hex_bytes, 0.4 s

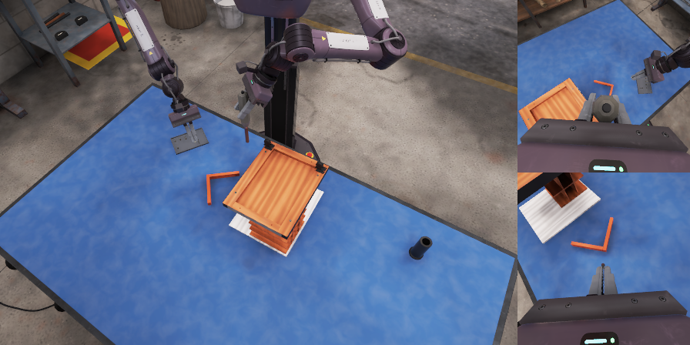R -289 1040 872, 27 83 -50, -92 6 -40, 2. L -85 780 762, -56 81 -16, -28 0 96, 29. Base. Camera 1186, -3 83 56, 100 4 0

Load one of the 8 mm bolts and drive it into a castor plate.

C0F66B96B84CDAB74FF5AAC97FCA7581280E810FFB800800800
